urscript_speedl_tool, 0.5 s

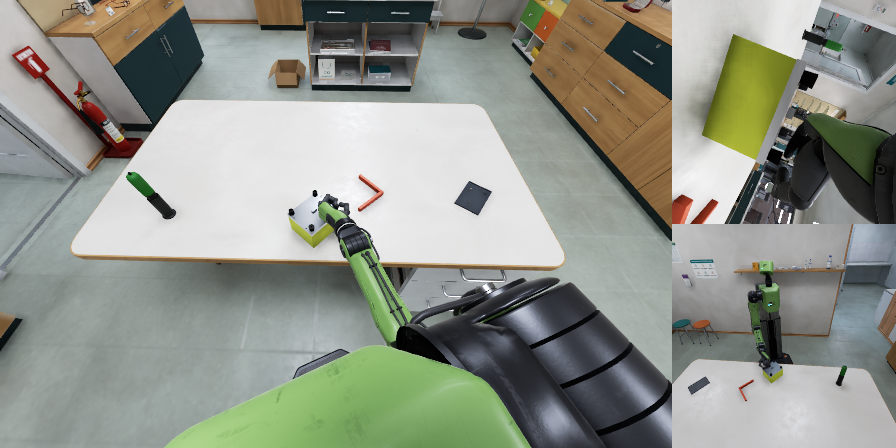R 4 626 516, 27 25 93, -96 -1 29, 7, tips 18 31 107, 18 63 108, 7 44 74, -10 40 66. Base. Head -22 56. Camera 1505, 0 83 56, 100 0 0

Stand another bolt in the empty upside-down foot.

speedl(in_tool([-0.009, 0.003, 0.019, -0.01, -0.13, -0.01]), a=5)
rq_move(236)
set_thumb([0.000, 0.000, 0.000])
set_index([0.000, 0.000, 0.000])
set_middle([0.000, 0.000, 0.000])
set_ring([0.000, 0.000, 0.000])
set_base([0.000, 0.000, 0.000])
set_head([0.00, 0.00])
